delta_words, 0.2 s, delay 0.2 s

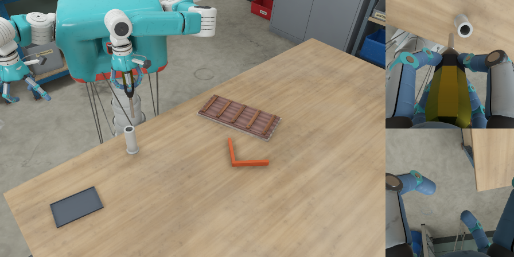R -540 634 844, 0 100 0, -32 0 -95, 46, tips 0 -30 111, 96 0 109, 0 29 111, -96 0 109. L -214 634 896, 0 100 0, 30 0 -96, 26, tips 0 21 120, 21 0 121, 0 -18 120, -19 0 120. Base. Camera 903, 0 68 73, 100 0 0

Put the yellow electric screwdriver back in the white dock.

R right 0t500500500i500500500m500500500r500500500 L left 10 up 1 near 4 tipaway 0 close 14t500474483i463506473m500532476r535506473 B500500500
